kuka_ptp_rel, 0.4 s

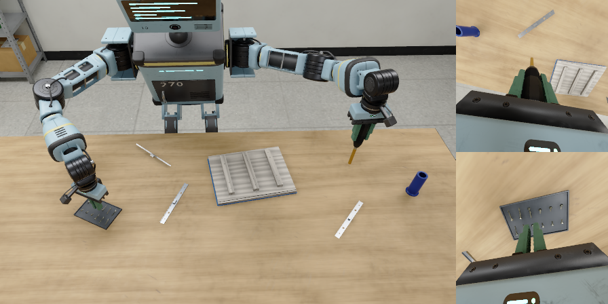R joints 125 41 -112 77 -82 72 61, 602 -308 811, 0 0 -100, -45 -90 0, 7. L joints 135 53 -75 41 75 -115 -10, 555 595 1080, 0 0 -100, 6 -100 0, 30. Torso joints 368. Base. Camera 1349 127 1871, -68 3 -73, 5 100 0

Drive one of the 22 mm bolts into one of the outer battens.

R: PTP_REL {A1 -0.61, A2 -0.40, A3 0.02, A4 -0.93, A5 -0.03, A6 -0.36, A7 -0.46}
R: GRIP(8.7)
L: PTP_REL {A1 0.00, A2 -0.07, A3 -0.02, A4 -0.14, A5 -0.03, A6 0.03, A7 -0.07}
L: GRIP(0.4)
